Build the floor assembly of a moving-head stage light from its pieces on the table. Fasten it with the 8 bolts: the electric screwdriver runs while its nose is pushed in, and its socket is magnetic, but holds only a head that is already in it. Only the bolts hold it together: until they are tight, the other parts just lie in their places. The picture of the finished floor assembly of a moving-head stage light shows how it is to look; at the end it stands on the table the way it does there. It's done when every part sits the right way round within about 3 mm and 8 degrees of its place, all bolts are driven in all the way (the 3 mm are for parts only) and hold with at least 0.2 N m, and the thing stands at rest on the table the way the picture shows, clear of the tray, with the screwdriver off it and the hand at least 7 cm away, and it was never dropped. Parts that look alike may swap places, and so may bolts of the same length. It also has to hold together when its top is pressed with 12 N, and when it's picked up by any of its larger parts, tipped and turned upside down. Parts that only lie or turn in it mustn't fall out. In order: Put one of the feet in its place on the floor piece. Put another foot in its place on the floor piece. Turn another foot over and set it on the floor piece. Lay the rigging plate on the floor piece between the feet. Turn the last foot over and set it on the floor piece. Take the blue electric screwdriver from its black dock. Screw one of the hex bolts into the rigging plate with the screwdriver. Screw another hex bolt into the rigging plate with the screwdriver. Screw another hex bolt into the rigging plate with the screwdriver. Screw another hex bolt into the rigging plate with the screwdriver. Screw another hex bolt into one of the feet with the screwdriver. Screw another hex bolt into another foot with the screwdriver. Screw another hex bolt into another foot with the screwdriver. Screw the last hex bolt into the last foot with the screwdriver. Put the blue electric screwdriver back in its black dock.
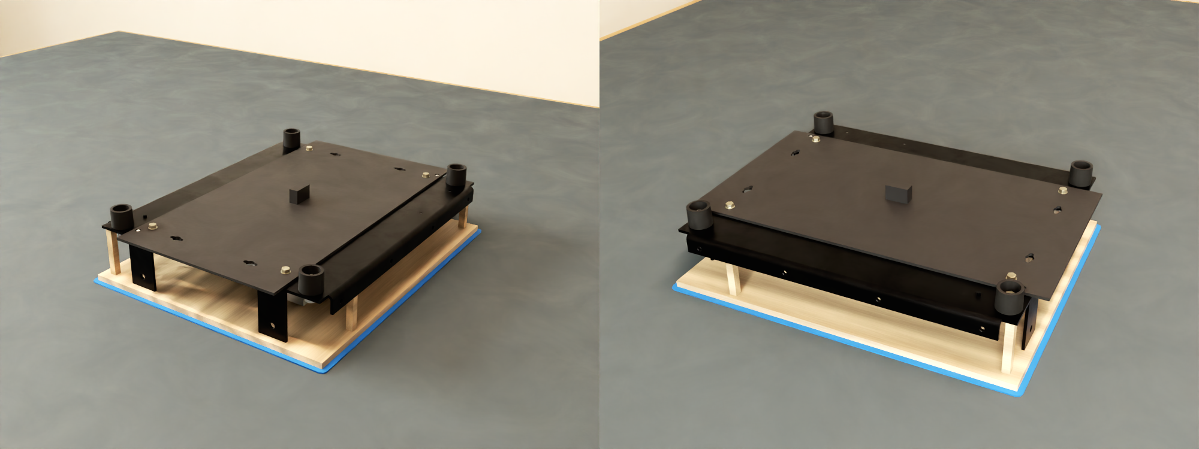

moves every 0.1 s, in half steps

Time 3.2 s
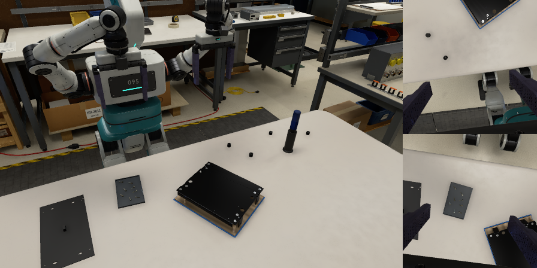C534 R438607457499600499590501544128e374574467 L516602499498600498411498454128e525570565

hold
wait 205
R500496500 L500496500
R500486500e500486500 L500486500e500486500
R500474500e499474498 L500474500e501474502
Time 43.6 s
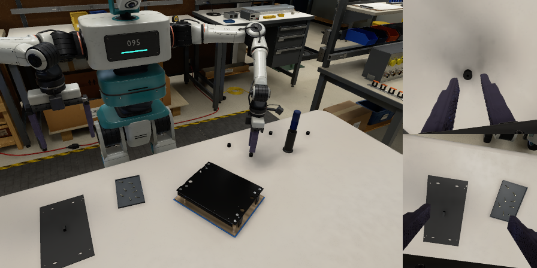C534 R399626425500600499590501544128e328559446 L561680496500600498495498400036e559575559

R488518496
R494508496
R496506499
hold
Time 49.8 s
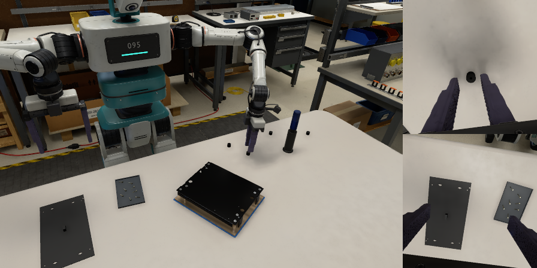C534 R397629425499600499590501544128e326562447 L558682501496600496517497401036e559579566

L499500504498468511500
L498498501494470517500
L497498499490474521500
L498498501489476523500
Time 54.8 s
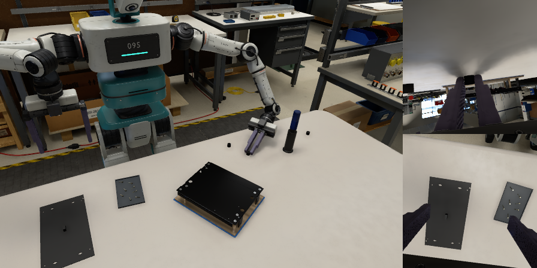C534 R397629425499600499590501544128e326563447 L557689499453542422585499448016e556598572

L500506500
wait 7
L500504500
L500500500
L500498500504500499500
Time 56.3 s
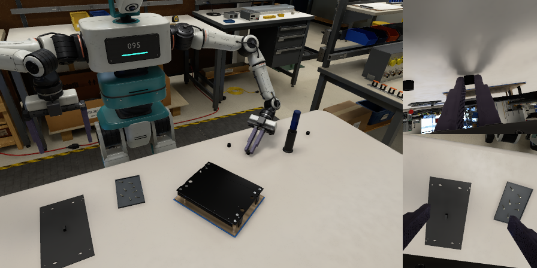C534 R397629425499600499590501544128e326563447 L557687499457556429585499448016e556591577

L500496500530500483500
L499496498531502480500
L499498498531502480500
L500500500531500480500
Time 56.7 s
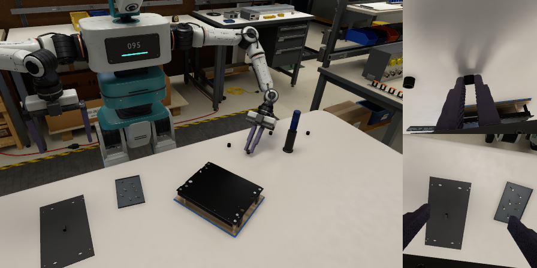C534 R397629425499600499590501544128e326563447 L557686499467576445585499447016e556584582

L501500502531500480500
L501500502531500480500
L500502500531500480500
L500502500531500480500e507496474
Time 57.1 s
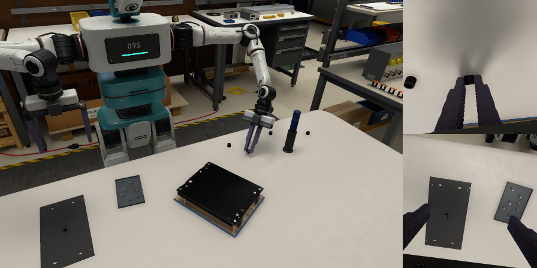C534 R397629425499600499590501544128e326563447 L556686499479591464584498446016e557581580

L501502502533500479500
L503502501532500478500e508500457
Re500492500 L502502499530500478500
L503502501531498480500e507496438
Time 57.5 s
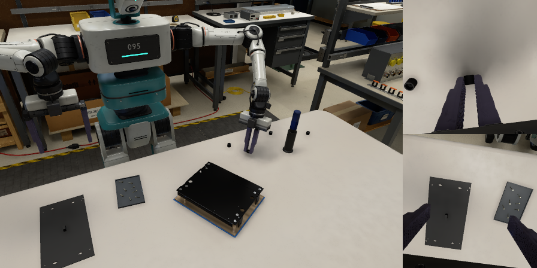C534 R397628425499600499590501544128e326563447 L557686499495599487584497446016e559580571

Re500494500 L502502499531498480500
L500504500531500480500e501502427
Re499496498 L500500500531500480500
L501504502533500479500e492506420
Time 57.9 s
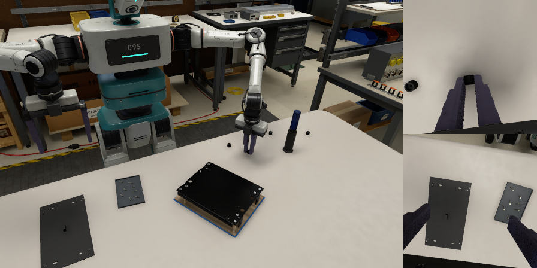C534 R397628425499600499590501544128e326563447 L557686498510599511584497446016e559579554

Re499492498 L499504498530500478500
L499508503529500481500e483518425
Re499492498 L499502498522500485500e484524444
L499508503519500489500
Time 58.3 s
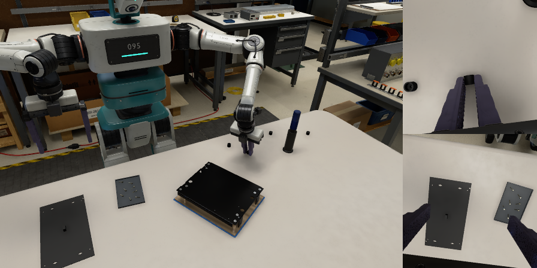C534 R397628424499600499590501544128e326563447 L557687498522593530584498445016e556582538

L500504500512500491500
R498504501 L501506502507502495500
L502504499
L501504502500500500500
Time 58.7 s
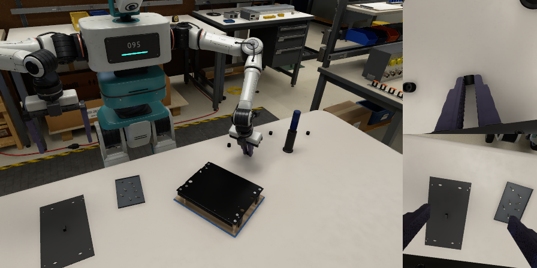C534 R397629425499600499590501544128e326562446 L557689498526590534583497445016e554584533

L500504500
L500502500500500500515
L500502500500500500510
hold
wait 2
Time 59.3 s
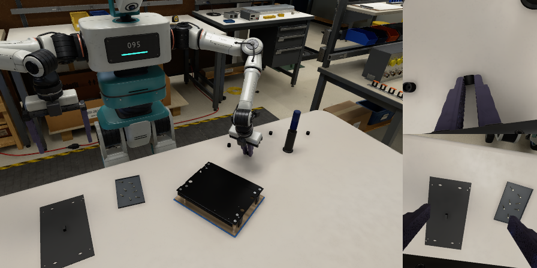C534 R397629425499600499590501544128e326562447 L557689499526590535583497445016e554584533

hold
hold
hold
L500498500498500501500
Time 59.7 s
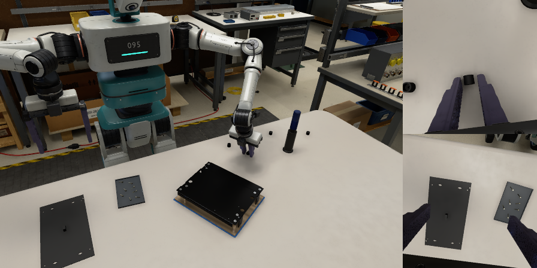C534 R397629425499600499590501544128e326562447 L557689499526590534583497445026e554584533

L501498502491500505500
L501498502484500510500
L501498502480500514500
L500500500474500516500
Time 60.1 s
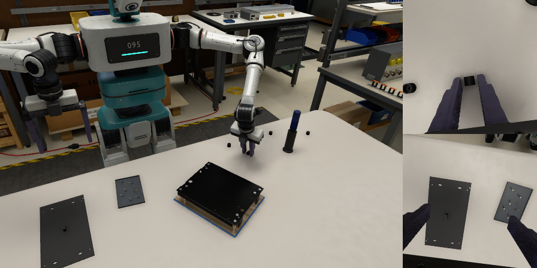C534 R397629425499600499590501544128e326562447 L557689499520595525583497445026e557582541

L499502498471500519500
L500502500471500519500
L500502500469500520500
L500502500470500522500
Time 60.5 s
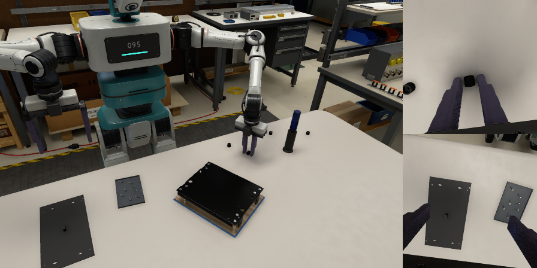C534 R397629425499600499590501544128e326562447 L557689499506600503584497446026e559582559

L501500502470500522500
L500498500469500520500
L500496500469500520500
L500496500470500522500
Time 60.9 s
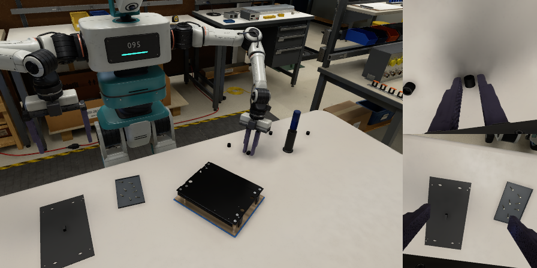C534 R397629425499600499590501544128e326562447 L557689499490597479584497446026e558583573

L501498502470500522500
L501498502469500520500
L500498500469500520500
L500496500469500520500
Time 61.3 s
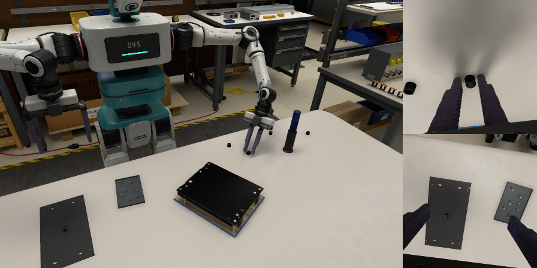C534 R397629425499600499590501544128e326562447 L557689500475587458585498447026e556584582

L498496501469500520500
L500496500467500521500
L499496498467500521500
L499496498467500521500
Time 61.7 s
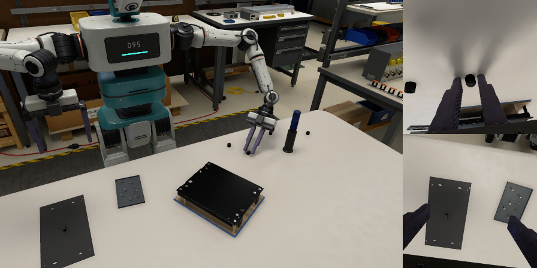C534 R397629425499600499590501544128e326562447 L557688500463570439585499447026e556587582

L499496498469500520500
L501496497470500517500
L501498496474500516500
L499502498481500511500
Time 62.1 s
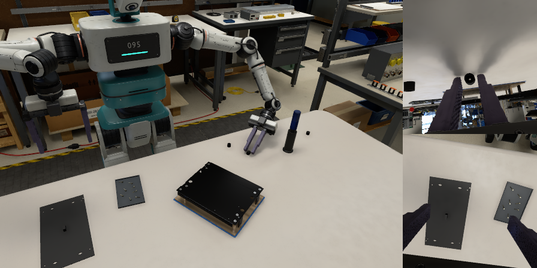C534 R397629425499600499590501544128e326562447 L557688500454549426585499447026e555595578

L499502498488500507500
L500504500493500505500
hold
L499504498
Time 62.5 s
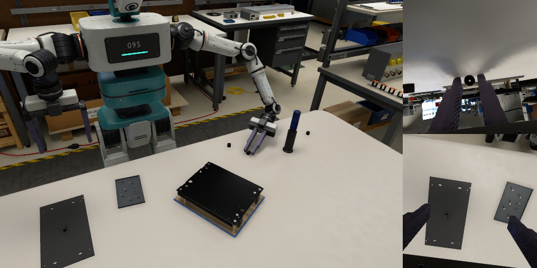C534 R397629425499600499590501544128e326562447 L557689500453543423585499447026e555600575

hold
L498502501500500500474
hold
hold
hold
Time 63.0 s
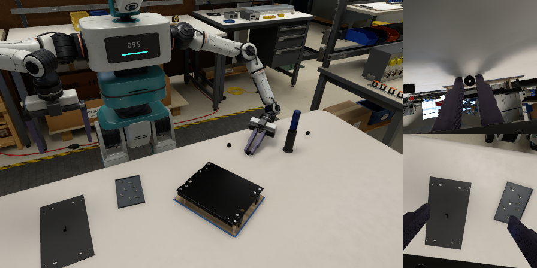C534 R397629425499600499590501544128e326562447 L557689500453542423585499447016e555600575

hold
hold
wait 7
L504494499
L503474497
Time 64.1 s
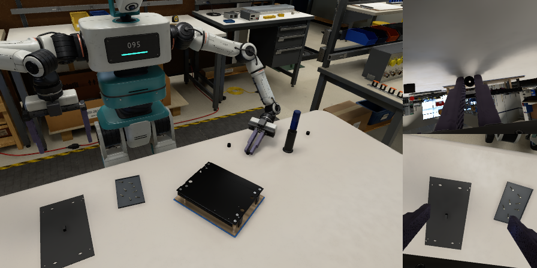C534 R397629425499600499590501544128e326562447 L557688500453543423585499447016e555599575

L501448496
L495428493
L490432495506500498500
L488458496519502489500
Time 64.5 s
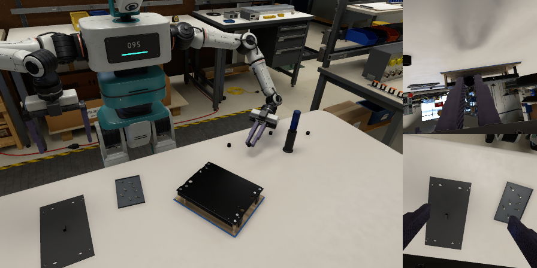C534 R397629425499600499590501544128e326562446 L556675499454545424585499448016e555589584

L488480496527506482500
L488488496530506478500
L488490496530504478500
L486490497530504478500
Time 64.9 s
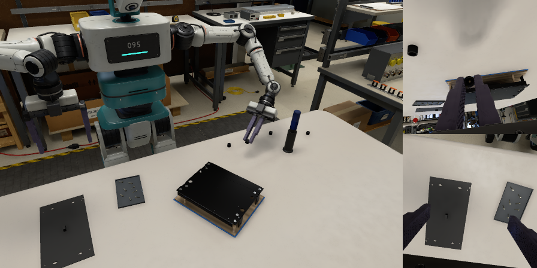C534 R397629425499600499590501544128e326562446 L553672498460567438583498444016e553582590

L485492495530504478500
L487492494532504478500
L488494496532504478500
L489496498532504478500
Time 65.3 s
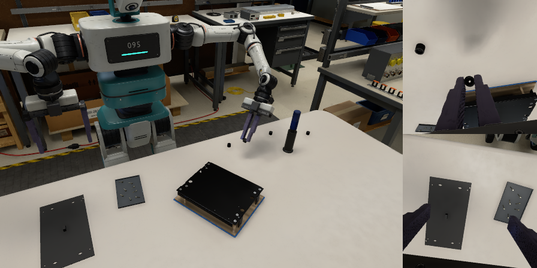C534 R397629425499600499590501544128e326562446 L550669496471586457581497441016e554581589

L490496495530504478500
L490494495530504476500
L490494495527508475500
L490496495521516475500e513502453
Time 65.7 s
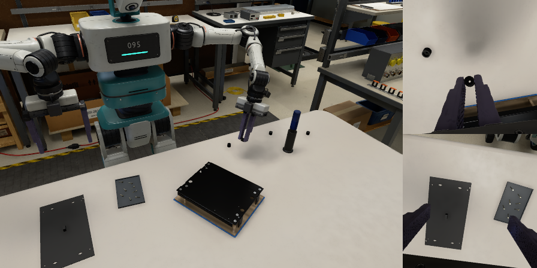C534 R397629425499600499590501544128e326562446 L548668495487597478578496437016e557583580

L491496493513524478500
L492496495511528479500
L488498496511530479500
L489498493511530479500
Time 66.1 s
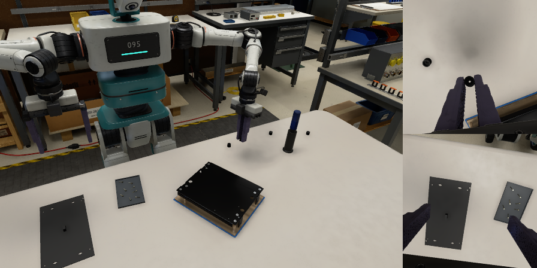C534 R397629425499600499590501544128e326562446 L546667494500599488562491422016e558583572

L491498493511530479500
L491500493511528479500
L491500493511528477500e503498454
L491500493511530477500
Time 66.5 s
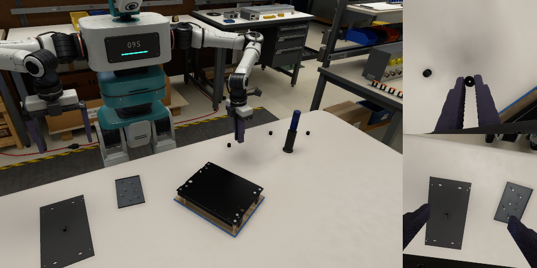C534 R397629425499600499590501544128e326562446 L545667493515599495542489410016e559584562

L491498493511530479500
L491498493511528479500
L492496490511528479500
L492496490511528477500
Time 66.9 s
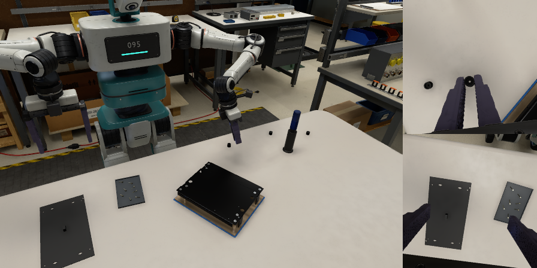C534 R397629425499600499590501544128e326562446 L543666491531595498519492402016e559585552

L492498490510530479500
L489498487507532485500
L486500484505534490500
L483500483502536495500
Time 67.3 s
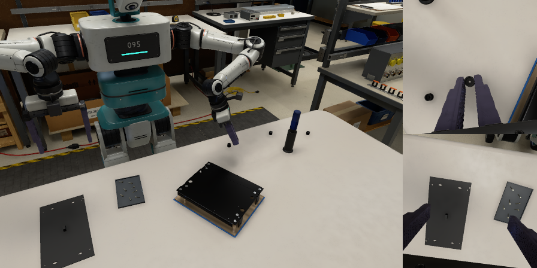C534 R397629425499600499590501544128e326562446 L541665488542591495494497400016e557585545

L479500484500536500500
L479500482498538501500
L479500482498538501500
L479500482500538500500
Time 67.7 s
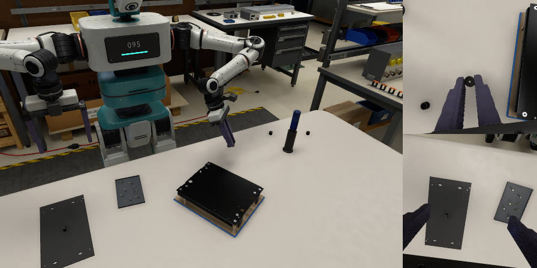C534 R397629425499600499590501544128e326562446 L537665484539590482465497406016e558585546

L479500482500538500500
L479502484500538500500e503490508
L479502484500538500500
L479500484501536502500
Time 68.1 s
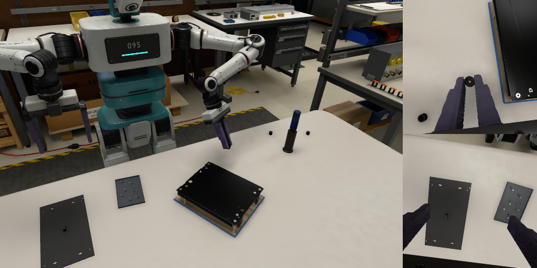C534 R397629425499600499590501544128e326563447 L533665479533590472439497421016e558584547

L480500486501536502500
L479500484500538500500
L477502483500538500500
L477502483500538500500
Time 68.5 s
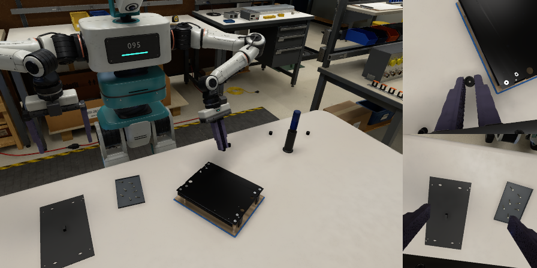C534 R397629425499600499590501544128e326563447 L528666476523591464419498441016e559583550

L479502484498538501500
L477504485498538501500
L476504486500538500500
L478504487500538500500
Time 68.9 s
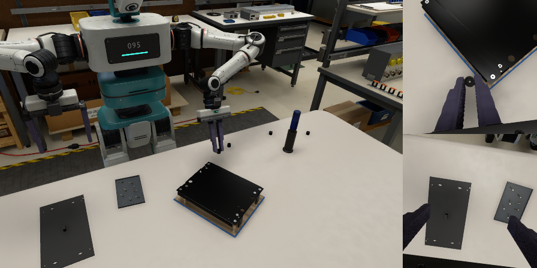C534 R397629425499600499590501544128e326563447 L523666472512590459406498467016e559582552

L480504486500538500500
L478504487500538500500
L476504486500538500500e500488494
L476504487500536500500
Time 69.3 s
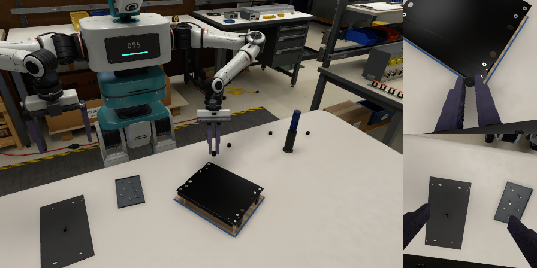C534 R397629425499600499590501544128e326562447 L518667468500590457400498496016e559581552

L481506488500534500500
L484510491501528502500
L489512493501518502500
L494516496500508500500
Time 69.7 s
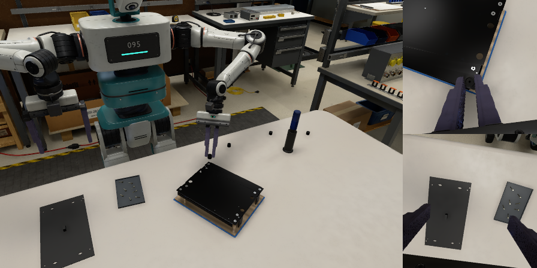C534 R397629425499600499590501544128e326562446 L515669465490590459401497517016e559580550

L497518499
L500514500
L501508502
hold
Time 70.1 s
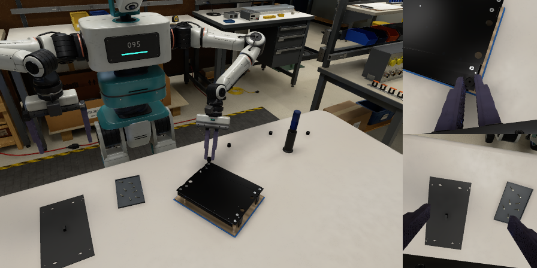C534 R397629425499600499590501544128e326562446 L514672465490590459402497518016e558582549

L500502500
hold
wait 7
L500502500
L500508500
